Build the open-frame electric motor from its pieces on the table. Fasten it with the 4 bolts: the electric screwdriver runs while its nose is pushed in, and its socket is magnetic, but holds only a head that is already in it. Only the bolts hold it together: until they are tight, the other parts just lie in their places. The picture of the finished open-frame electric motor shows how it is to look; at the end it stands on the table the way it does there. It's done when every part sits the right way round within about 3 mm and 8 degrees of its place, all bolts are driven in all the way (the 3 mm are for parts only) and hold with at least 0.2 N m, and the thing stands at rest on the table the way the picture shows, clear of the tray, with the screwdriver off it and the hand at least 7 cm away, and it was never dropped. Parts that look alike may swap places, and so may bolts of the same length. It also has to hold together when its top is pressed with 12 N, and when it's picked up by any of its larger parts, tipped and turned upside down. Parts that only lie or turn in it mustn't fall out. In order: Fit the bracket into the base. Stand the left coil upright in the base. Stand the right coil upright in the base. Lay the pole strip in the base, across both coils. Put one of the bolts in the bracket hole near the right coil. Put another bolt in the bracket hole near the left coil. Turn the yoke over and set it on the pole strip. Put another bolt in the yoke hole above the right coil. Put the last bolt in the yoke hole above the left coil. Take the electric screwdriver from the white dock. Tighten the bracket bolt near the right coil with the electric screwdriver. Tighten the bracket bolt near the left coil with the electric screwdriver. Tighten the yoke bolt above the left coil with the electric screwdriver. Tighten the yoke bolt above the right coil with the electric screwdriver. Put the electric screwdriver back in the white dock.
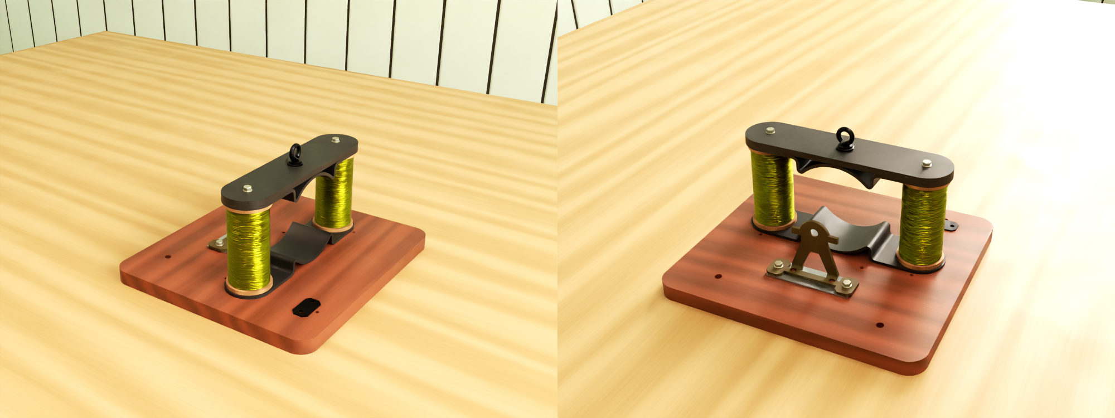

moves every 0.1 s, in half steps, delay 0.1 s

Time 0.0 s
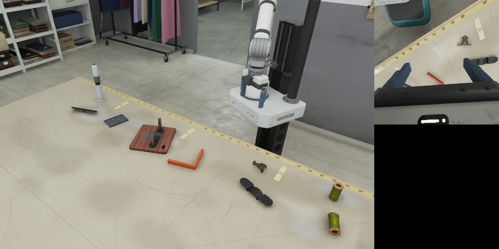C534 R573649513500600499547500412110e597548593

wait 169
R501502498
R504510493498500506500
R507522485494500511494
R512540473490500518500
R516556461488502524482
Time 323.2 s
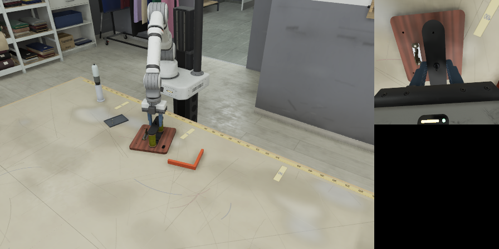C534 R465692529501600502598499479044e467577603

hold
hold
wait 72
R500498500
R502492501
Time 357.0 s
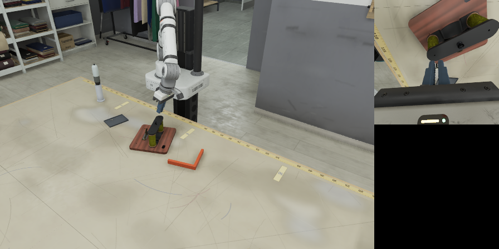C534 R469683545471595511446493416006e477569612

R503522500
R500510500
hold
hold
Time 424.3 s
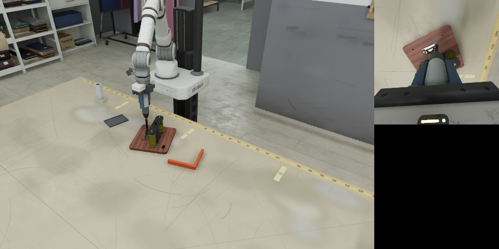C534 R453671539499600500553501585034e463564618

R499508502
R500508500
hold
R500508500
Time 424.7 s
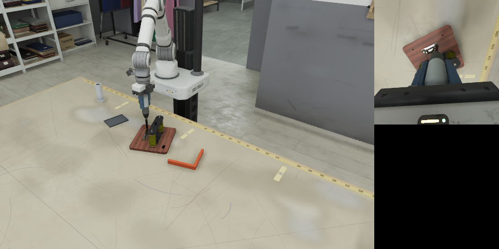C534 R453671539499600500553501585034e463564618

R499508502
R499508502
hold
hold
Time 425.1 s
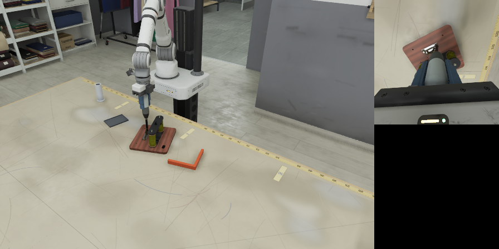C534 R453672539499600500553501585034e463564618

hold
hold
hold
hold
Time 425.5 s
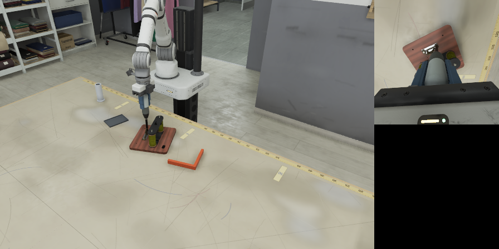C534 R453672539499600500553501585034e463564618

hold
R499508502
hold
hold
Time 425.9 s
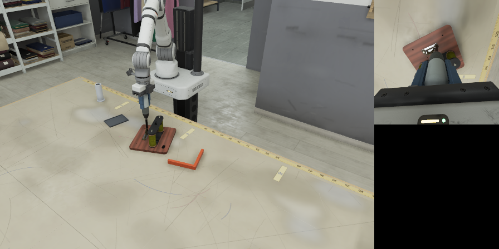C534 R453672539499600500553501585034e463564618

R500510500
hold
hold
R499508502
hold
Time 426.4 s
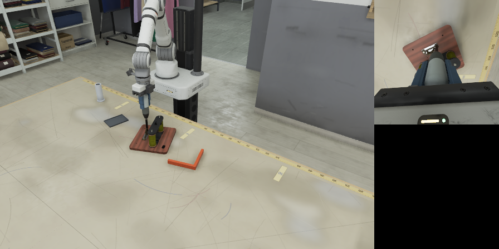C534 R453672539499600500553501585034e463564618

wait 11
R500506500
R500502500
R499496502
R499488502
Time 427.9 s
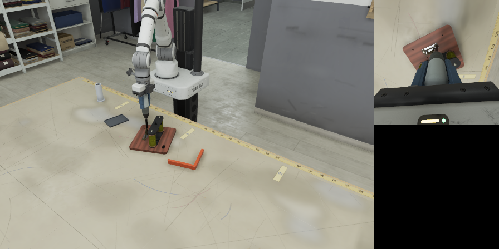C534 R453671539499600500553501585034e463564618

R499478502
R499464502
R500450503
R502450501
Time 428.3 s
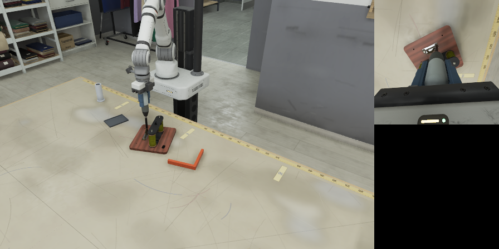C534 R453667539499600500553500585034e463563620

R501458498
R501472498
R502486501
hold
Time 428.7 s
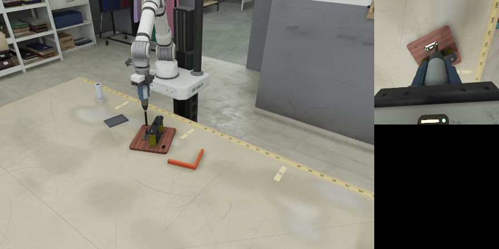C534 R453659539499600500553500585034e464561623

R500496500
hold
hold
hold
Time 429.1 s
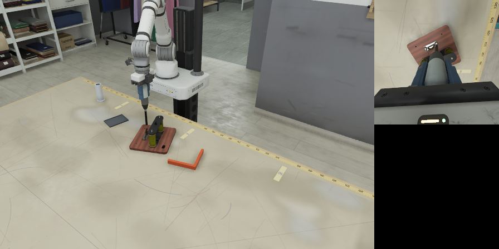C534 R453659539499600500553500585034e464561623

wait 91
R499500502
R499514502
R499530502
R500542500
R500544500
